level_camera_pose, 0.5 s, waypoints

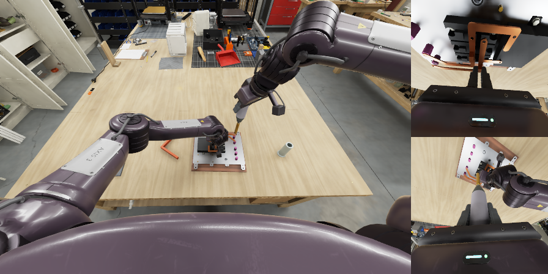R 133 358 383, -19 93 32, -87 0 -50, 36. L 59 658 462, 1 81 59, -100 0 2, 7. Base. Head 0 55. Camera 725, 0 82 57, 100 0 0
R533590346481593532413500450036 L515665366501581559400500502007 B500500500 E500500

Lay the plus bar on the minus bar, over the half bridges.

R533589346482593533413500451000 L515665365501581559400499503000
